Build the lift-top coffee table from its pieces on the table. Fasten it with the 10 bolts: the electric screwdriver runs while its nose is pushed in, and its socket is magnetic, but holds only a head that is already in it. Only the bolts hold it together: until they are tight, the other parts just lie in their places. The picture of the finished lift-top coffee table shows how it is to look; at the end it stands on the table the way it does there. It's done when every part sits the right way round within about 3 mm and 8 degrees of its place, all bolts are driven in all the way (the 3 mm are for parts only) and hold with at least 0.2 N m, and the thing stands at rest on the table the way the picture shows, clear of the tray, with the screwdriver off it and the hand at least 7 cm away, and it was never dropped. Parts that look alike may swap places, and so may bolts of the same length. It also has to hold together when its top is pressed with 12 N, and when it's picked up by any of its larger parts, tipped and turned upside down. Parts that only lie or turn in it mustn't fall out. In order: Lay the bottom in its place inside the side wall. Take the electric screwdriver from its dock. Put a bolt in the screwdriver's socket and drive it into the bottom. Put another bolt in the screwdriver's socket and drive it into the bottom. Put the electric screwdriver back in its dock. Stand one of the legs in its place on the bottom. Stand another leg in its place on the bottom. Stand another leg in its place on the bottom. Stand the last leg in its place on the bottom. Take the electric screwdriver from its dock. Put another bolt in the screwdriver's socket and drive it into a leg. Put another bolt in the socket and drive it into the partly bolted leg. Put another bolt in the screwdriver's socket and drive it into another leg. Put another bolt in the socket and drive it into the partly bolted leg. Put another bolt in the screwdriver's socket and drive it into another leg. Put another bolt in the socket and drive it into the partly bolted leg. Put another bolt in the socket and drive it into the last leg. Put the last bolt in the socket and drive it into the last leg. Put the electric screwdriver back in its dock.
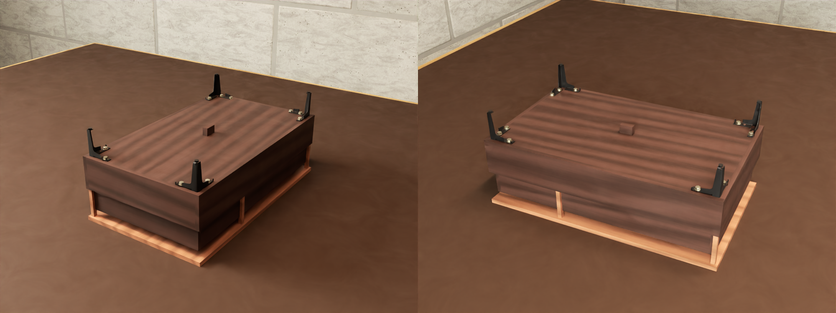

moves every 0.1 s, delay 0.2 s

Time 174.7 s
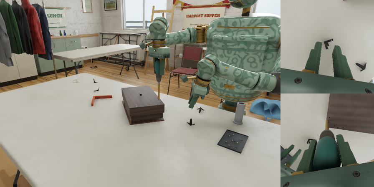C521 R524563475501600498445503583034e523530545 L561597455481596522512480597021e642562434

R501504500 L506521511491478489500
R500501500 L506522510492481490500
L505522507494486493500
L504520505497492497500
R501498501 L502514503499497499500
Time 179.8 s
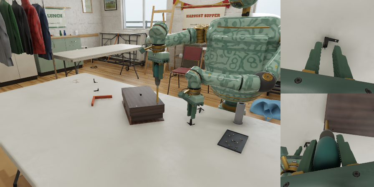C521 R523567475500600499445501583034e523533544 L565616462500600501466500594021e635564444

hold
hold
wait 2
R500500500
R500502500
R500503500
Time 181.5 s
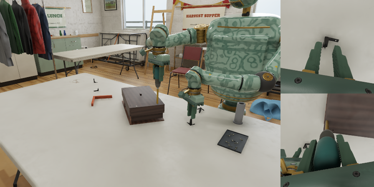C521 R523570475499600499445501583034e524535545 L565616462500600500466500594021e635564444

R500504500
hold
hold
hold
hold
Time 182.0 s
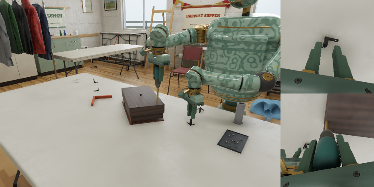C521 R523570475499600499445501583034e524535545 L565616463500600500466500594021e635564444

hold
R500504501
hold
hold
R500504500
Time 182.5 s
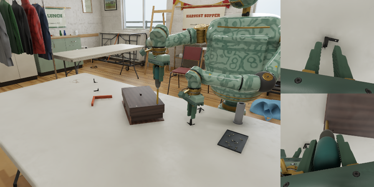C521 R523570475499600499445501583034e524535545 L565616462500600500466500594021e635564444

hold
R500504500
hold
R500505500
hold
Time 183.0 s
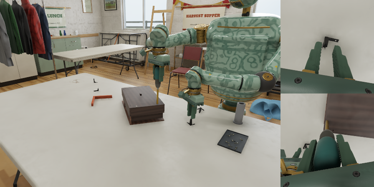C521 R523570475499600499445500583034e524535545 L565616462500600500466500594021e635564444

hold
hold
hold
hold
hold
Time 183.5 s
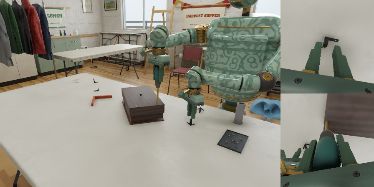C521 R523570475499600499445500583034e524535544 L565616462500600500466500594021e635564444

hold
hold
R500504501
hold
hold
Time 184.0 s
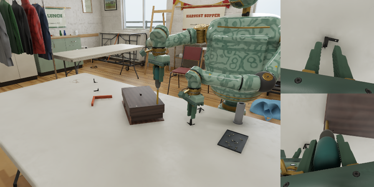C521 R523570475499600499445500583034e524535544 L565616462500600500466500594021e635564444

hold
hold
R500504501
hold
R499505501
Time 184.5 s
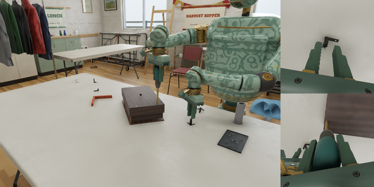C521 R523570475499600499445501583034e524535545 L565616462500600500466500594021e635564444

hold
hold
R500504500
hold
Re502507499
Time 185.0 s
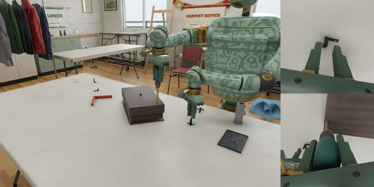C521 R523571475500600499445501583034e524536545 L565616462500600500466500594021e635564444

hold
hold
hold
R500504501
hold
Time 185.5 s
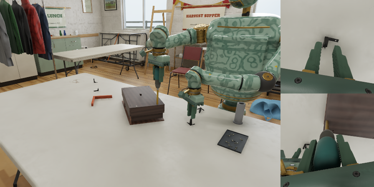C521 R523571475499600499444501583034e524537544 L565616462500600500466500594021e635564444

hold
hold
hold
R500503500501498500500
R500500500501496500500
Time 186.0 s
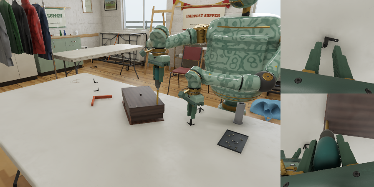C521 R523571476499600499445501583034e524537545 L565616462500600500466500594021e635564444

R501488501500496501500
R501474502
R502475501
R502488501
hold
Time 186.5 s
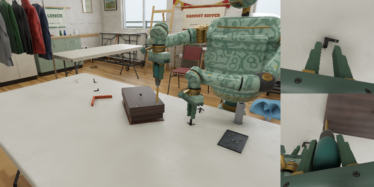C521 R523565476499600499441500581034e523533544 L565616462500600501466500594021e635564444

R500499500
R500499500500500499500
R501498500
hold
hold
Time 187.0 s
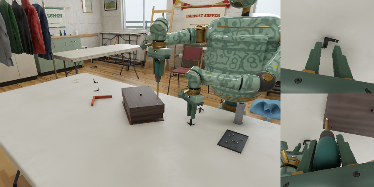C521 R523563476499600499441500581034e523530544 L565616462500600500466500594021e635564444

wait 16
R503498500 L502498499499501500500
R509497499 L506496496499503500500
R519496499 L512492492500507500500
R532497498 L521486486501513500500
R543497497 L530481480500518500500
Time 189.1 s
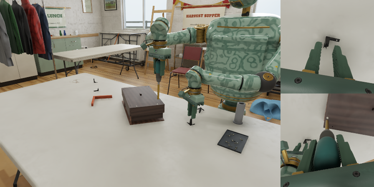C521 R525562475500600499441501581034e523530544 L566615462500600499468501595021e636564443

R550495498 L534478476500521500500
R552493499 L536477474500522499500
R552493498 L536476474500522499500
R552494497e508492476 L536477474500522499500e532491475
R551495497 L536478473500522499500
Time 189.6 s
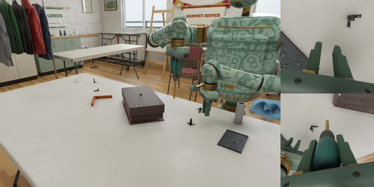C521 R548561474499600499441500581034e524526539 L581605450499600500501500600021e649562428

R551495497 L537477473500523499500
R552495498 L537475474500523499500e534486480
R554495498 L536474475500522499500
R554496498 L535475475500522499500
R554497497 L535476475500522499500
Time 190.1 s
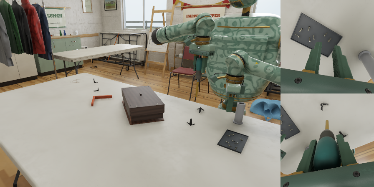C521 R575558471499600499441500581034e530520524 L600592435499600500542501591021e668556415

R553497497e529493466 L536475476500522499500
R553497498 L536475477500522499500e536478489
R552496500 L536475477500522499500e538474491
R550496501 L536476476500522499500
R549496500 L533478477500521500500
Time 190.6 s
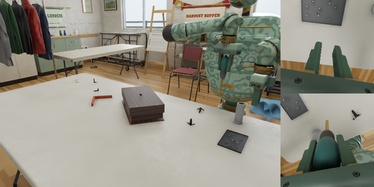C521 R605557469499600499441500581034e544515506 L619579421499600499575501566021e687547407

R544498498 L527482480500517500500e528482499
R533504497 L519488486500512499500
R520509497 L511493492500507499500
R509510498 L504496497
R503507499 L501498499
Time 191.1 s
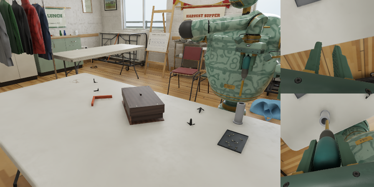C521 R629557468499600499441500581034e561511493 L635569410499600500593501536021e703537405

R501503500500500500500 L500499500500500500500
hold
hold
hold
hold
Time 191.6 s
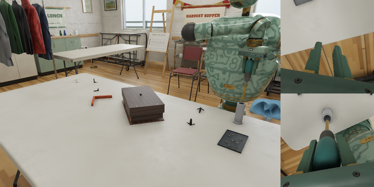C521 R631561467499600499441501581034e563514492 L636568408500600500594500534021e705536406

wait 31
R500500501
R500504501
R499510501
R499519502
R500527502e499526500
R500531501
R499534499
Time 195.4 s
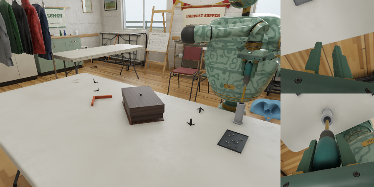C521 R631564467499600499441501581034e563518492 L636568409500600500594501534021e705536406

R498534499
R499533500
R500527502e501525505
R500520502
R500513501
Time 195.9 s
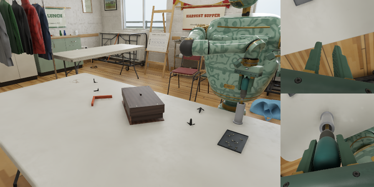C521 R630585467499600499441500581034e563533493 L636568408500600500594500534021e705536406

R500509501
R500505500
R500502500
hold
R499500501
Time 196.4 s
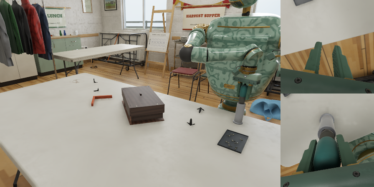C521 R630592468500600499441501581034e563541495 L636568408500600500594500534021e705536406

hold
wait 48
R499500501500500501522
hold
hold
hold
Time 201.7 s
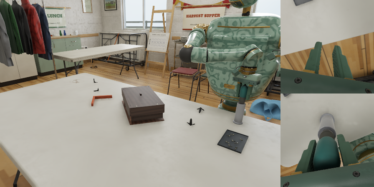C521 R630593467500600499441501581037e563541495 L636568408500600500594501534021e705536406

hold
R500496500
R500490500
R501479501
R500469501
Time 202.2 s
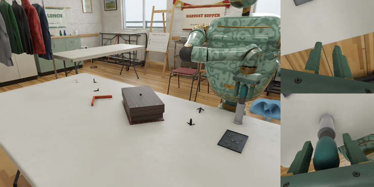C521 R630592467499600499441501581056e563540494 L636568409500600500594500534021e705536406

R500462500e499471495 L497501502500498500500
R501458499 L493503504500496500500
R501457499 L487506508500493500500
R499457501500501500500 L481510513500488500500
R489464504501506500500 L477514518500484500500
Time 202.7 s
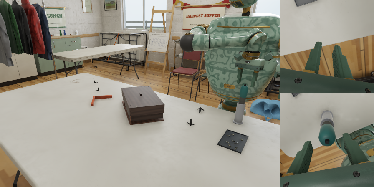C521 R630573467499600498441501581056e562526492 L634569410500600500592500538021e703537405

R477475507501511500500e480479513 L474516521500482500500
R465488510500516500500 L472516521500482500500
R456498512500520500500 L471516521500481500500
R452504513501523500500 L471517521500481501500e469511502
R451506514501524500500 L470516521500481501500
